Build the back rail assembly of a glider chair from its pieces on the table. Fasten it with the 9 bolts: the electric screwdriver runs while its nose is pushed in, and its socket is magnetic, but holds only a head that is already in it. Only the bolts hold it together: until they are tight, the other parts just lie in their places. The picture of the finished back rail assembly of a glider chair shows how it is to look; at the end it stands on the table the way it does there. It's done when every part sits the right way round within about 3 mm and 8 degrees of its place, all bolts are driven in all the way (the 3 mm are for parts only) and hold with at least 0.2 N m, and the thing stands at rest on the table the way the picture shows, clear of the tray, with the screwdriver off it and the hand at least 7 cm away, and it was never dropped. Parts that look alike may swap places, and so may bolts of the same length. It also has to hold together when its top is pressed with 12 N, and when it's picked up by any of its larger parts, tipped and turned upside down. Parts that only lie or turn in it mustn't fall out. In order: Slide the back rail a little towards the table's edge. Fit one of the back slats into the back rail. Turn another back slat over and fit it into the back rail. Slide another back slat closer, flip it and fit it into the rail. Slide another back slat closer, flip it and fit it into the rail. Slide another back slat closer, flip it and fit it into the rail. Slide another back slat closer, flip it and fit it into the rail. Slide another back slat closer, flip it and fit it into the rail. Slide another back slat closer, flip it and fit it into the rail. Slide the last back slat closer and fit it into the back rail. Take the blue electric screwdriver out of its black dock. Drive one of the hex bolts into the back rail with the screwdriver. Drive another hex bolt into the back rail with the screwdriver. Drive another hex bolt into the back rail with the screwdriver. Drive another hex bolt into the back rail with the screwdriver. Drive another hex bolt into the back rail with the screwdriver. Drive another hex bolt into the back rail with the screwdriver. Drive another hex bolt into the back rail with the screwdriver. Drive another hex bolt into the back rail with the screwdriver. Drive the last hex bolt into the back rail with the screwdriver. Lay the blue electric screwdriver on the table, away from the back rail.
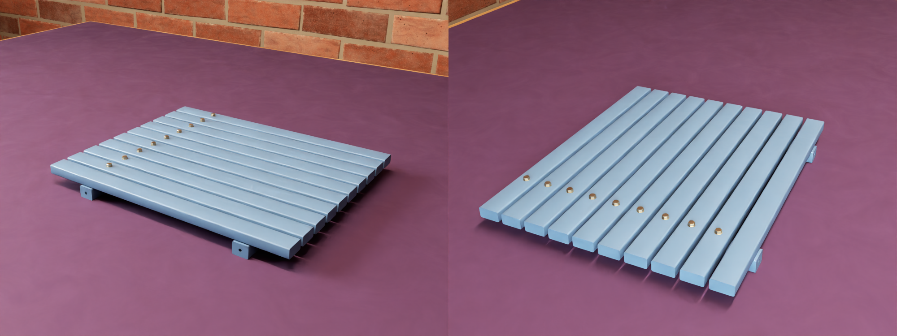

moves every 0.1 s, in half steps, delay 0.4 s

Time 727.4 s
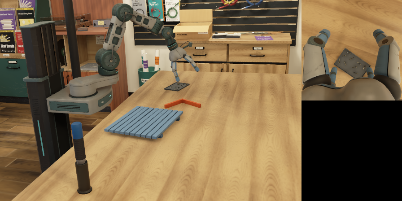C519 R544632777542591501438530427159t500411658i589500658m500589657r411500658e458538753

R500444500e502444499
R500436500e503436501
R500434500e503428503
R500434500e506422505
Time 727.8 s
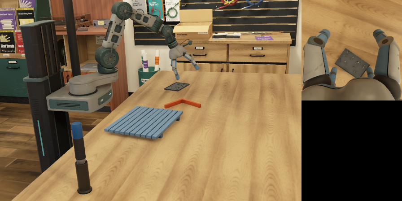C519 R544628777542591501438530427159t500411658i589500658m500589657r411500658e457535754

R500440500e508420506
R500448500e511422509
R500458500e512430511
R500472500e512442511
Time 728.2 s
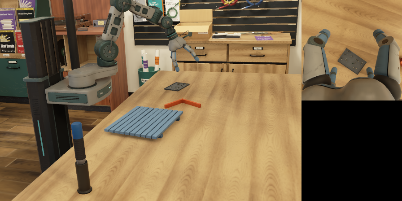C519 R544615777542591501438530427159t500411658i589500658m500589657r411500658e456524753

Re511460509
hold
hold
hold
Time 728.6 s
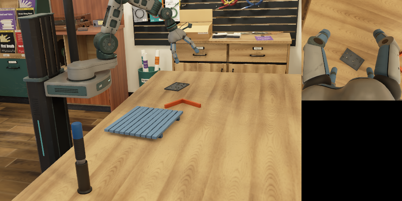C519 R545604777542591501438530427159t500411658i589500658m500589657r411500658e456514753

hold
hold
hold
hold
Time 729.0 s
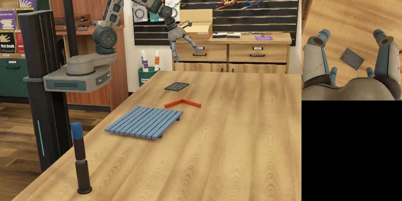C519 R544603777542591501438530427159t500411658i589500658m500589657r411500658e458509754

E493499
E472495
E441490
E408485
E380480
E363477
E357476
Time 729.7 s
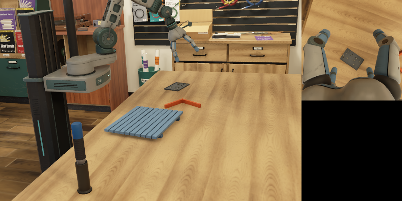C519 R545602777542591501438530427159t500411658i589500658m500589657r411500658e457509754

E364478
E383481
E413486
E448491
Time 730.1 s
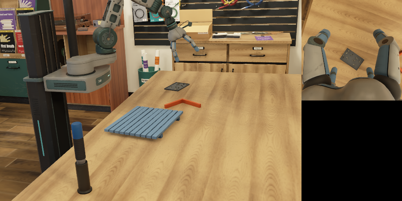C519 R545602777542591501438530427159t500411658i589500658m500589657r411500658e457509754

hold
hold
hold
hold
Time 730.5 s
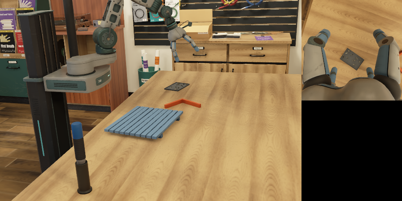C519 R544602777542591501438530427159t500411658i589500658m500589657r411500658e457509754

hold
hold
hold
hold
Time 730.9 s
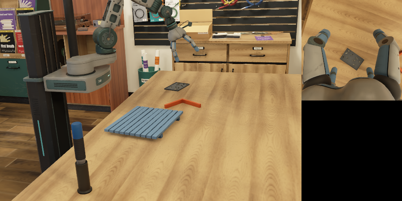C519 R544602777542591501438530427159t500411658i589500658m500589657r411500658e457509754

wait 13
Rm500499500
R495500491500502500500
R491498481500504502500t500501500m500498500r501500500
R482498467500506502500t500502500i496500501m500495501r504500501
R476498454500508502500t500506502i490500503m500490503r510500503
R470498439500512502500t500512503i482500504m500482504r518500504
R464496426499514504500t500517503i475500504m500475504r526500504
R457496417499516504500t500517502i474500502m500474502r526500502
R454496411499516504500t500517500i473500499m500473499r527500499
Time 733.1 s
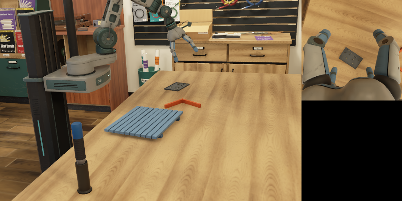C519 R543602774542591500436529429156t500412658i588500658m500587657r412500658e456508753

R452496407499516504500t500506499i491500498m500491498r509500498
R450496406499518504500t500487496i522500495m500523495r477500495
R451496404497518504500m500529497
R452496407497518504500t500490498i518500497m500519497r482500497
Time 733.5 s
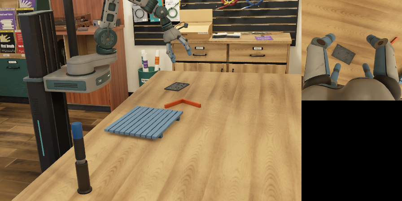C519 R535601759540592496429528435116t500429661i565500662m500564662r436500662e449505747

R454496407497518504500t500497499i508500498m500508498r492500498
R454496407497518504500t500501500i501500499m500501499r500500499
R452496407498518502500t500502500i497500500m500498500r503500500
R454498407498518502500t500506501i491500501m500491501r510500501e471504506
